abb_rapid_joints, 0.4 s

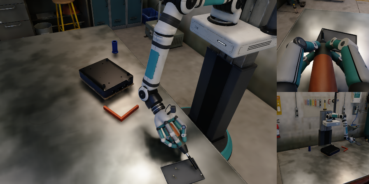R joints -15 74 93 89 65 -22, 488 348 66, -15 89 -42, 64 -24 -73, 30, tips 0 -22 146, 21 -6 146, 13 19 146, -14 19 147, -22 -7 146. Torso joints 791. Base. Camera 874 729 773, -34 -68 -65, -90 43 2
MoveAbsJ [-14.7,73.7,93.1,89.5,64.5,-21.8], vmax, fine, tool0;
g_MoveTo 30.1;
Set_thumb [0.0,-22.3,146.0];
Set_index [21.4,-6.5,146.0];
Set_middle [13.1,19.0,145.9];
Set_ring [-13.7,19.5,146.8];
Set_little [-22.3,-6.5,146.4];
Set_torso [791.0];
Set_base [0.0,0.0,0.0];

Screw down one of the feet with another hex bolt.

MoveAbsJ [-14.8,73.6,93.3,89.7,64.5,-21.9], vmax, fine, tool0;
g_MoveTo 15.5;
Set_thumb [-3.0,-1.9,134.7];
Set_index [-1.8,0.3,132.9];
Set_middle [-5.8,-3.0,127.8];
Set_ring [5.3,-11.5,120.8];
Set_little [9.6,6.8,123.4];
Set_base [0.0,0.1,0.0];
